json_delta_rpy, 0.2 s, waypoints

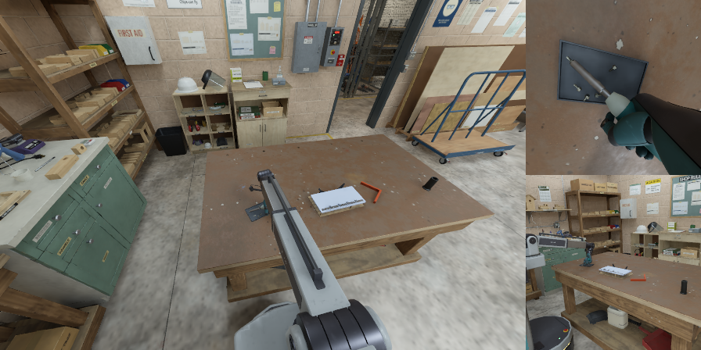R 597 9 39, -89 5 -45, 42 -31 -85, 0, tips 36 65 102, 19 31 73, 5 28 74, -8 26 68, -20 28 68. Base. Camera 37 156 872, 73 -13 -67, -18 -98 0

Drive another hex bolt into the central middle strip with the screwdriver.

{"arm": {"position": {"x": -0.1, "y": 4.1, "z": -7.8}, "rotation": {"roll": 4.1, "pitch": -1.1, "yaw": -0.8}, "thumb": {"thumb_x": -2.0, "thumb_y": 2.1, "thumb_z": -1.0}, "index": {"index_x": 1.0, "index_y": -1.1, "index_z": -6.8}, "middle": {"middle_x": 0.0, "middle_y": 0.4, "middle_z": -0.5}, "ring": {"ring_x": 0.4, "ring_y": -0.1, "ring_z": -7.0}, "little": {"little_x": 2.6, "little_y": 0.8, "little_z": -16.0}}}
